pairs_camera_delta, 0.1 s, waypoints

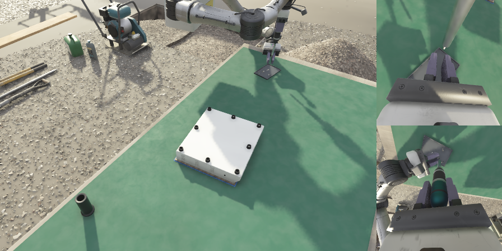R 477 -514 1363, 1 72 70, -21 68 -70, 31. L 481 -381 1517, -17 94 -29, -98 -13 15, 14. Base. Camera 878, -1 -71 -70

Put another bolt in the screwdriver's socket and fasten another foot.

R: position x=-7 y=+1 z=-10 rotation rx=+0.0 ry=+0.4 rz=+0.8 grip=-31 | L: position x=+3 y=-12 z=+12 rotation rx=-0.1 ry=+0.0 rz=+0.0 | base forward=+0 left=+0 turn_left=+0.0
